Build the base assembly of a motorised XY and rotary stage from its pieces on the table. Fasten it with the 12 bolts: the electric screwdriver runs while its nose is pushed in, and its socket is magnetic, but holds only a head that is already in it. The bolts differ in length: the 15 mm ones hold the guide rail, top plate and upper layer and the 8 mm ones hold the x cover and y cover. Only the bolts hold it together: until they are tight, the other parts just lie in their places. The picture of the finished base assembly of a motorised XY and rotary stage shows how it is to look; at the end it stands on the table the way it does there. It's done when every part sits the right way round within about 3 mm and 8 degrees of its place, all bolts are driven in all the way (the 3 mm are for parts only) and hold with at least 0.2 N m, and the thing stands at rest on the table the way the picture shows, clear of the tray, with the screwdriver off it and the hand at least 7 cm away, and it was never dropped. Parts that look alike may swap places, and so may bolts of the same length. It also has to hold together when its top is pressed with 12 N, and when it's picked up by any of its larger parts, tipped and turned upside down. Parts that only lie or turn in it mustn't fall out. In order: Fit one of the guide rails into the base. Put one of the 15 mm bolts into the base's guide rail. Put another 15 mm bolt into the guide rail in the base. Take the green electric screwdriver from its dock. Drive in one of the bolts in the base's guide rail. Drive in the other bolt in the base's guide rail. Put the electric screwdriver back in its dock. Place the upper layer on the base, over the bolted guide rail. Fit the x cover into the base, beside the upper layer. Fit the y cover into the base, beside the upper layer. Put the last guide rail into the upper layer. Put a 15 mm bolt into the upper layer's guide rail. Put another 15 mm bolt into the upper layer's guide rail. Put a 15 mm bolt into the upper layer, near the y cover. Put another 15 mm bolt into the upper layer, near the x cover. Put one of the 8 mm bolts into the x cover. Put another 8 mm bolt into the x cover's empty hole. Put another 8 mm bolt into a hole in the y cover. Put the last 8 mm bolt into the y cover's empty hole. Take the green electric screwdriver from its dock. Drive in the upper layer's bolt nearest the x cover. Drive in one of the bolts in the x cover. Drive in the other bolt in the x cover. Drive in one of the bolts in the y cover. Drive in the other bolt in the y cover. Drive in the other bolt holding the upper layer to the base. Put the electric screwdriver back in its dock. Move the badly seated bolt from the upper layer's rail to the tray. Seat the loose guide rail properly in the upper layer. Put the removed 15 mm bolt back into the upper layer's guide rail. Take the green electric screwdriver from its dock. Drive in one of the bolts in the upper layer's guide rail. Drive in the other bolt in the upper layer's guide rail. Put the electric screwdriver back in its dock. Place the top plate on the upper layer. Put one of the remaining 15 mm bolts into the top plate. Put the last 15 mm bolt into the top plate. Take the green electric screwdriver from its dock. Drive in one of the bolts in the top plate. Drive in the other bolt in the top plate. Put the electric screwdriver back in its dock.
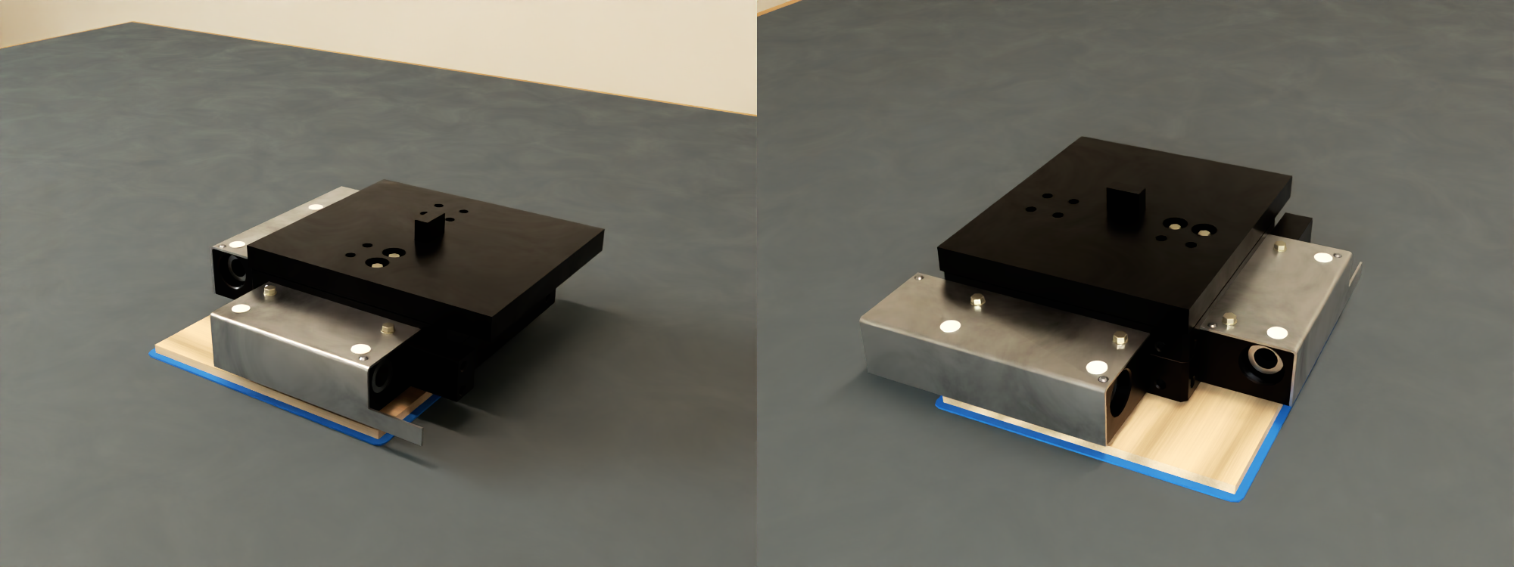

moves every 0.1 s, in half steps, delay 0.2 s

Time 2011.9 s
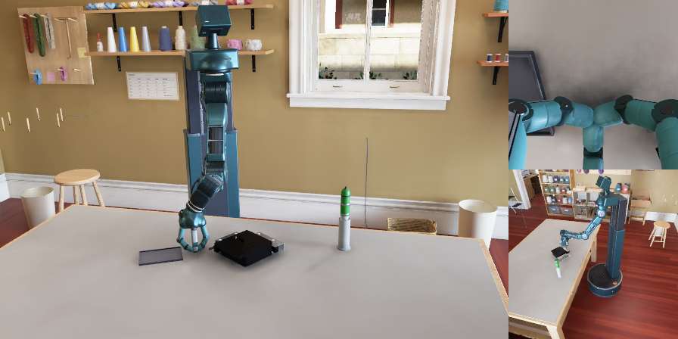C518 R443695626504598481595491469000t500491637i508505637m494504635e459645697

Ri493498495
Ri493498495
R500494500i493498495
R498476499502498501500i493498495
R495460496505490504500i493498495
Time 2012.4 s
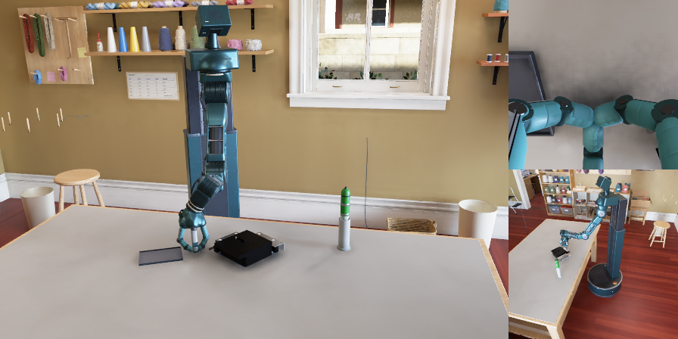C518 R443695626504598481595491469000t500492637i508505637m494504635e459645697

R483462488514472509500i493498495
R474474483523456514500i493498495
R467486480526448517500i493498495
R465490479527444520500i493498495
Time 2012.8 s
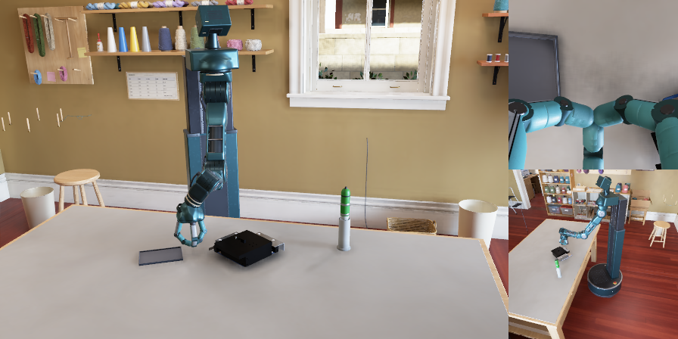C518 R441688625501599488598496481000t500492637i508505637m494504635e459644694

R463490479527444520500i493498495
R465490479528446518500i493498495
R467496484524450517500i493498495
R475506487518458515500i493498495m502499500
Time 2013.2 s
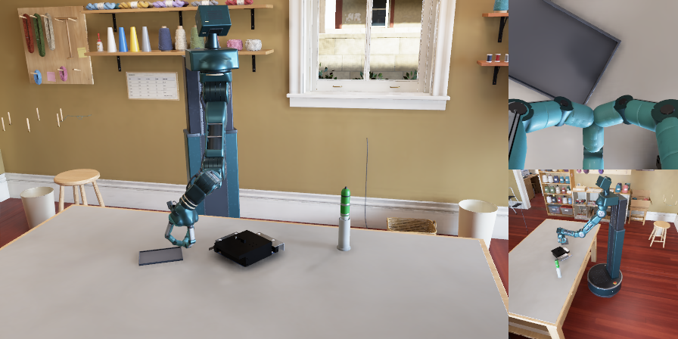C518 R433686621489599506597509521000t500492637i508505637m494504635e459638687

R486520493511474510500i493498495
R495526496505488504500i493498495
R498520499i493498495
Ri493498495
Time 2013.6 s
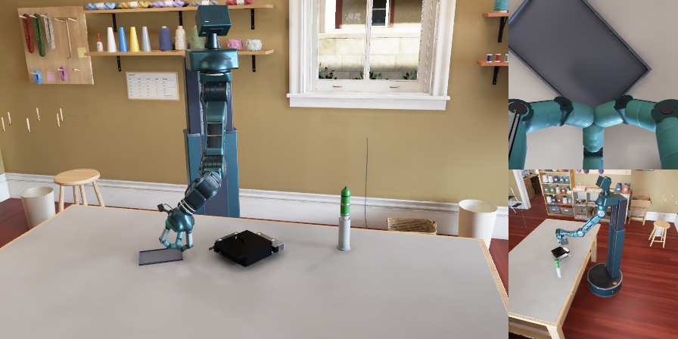C518 R428688619478597514588513546000t500492637i508505637m493504635e459636685

Ri493498495
Ri493498495
Ri493498495
Ri493499495
Ri493499495
Ri493499495
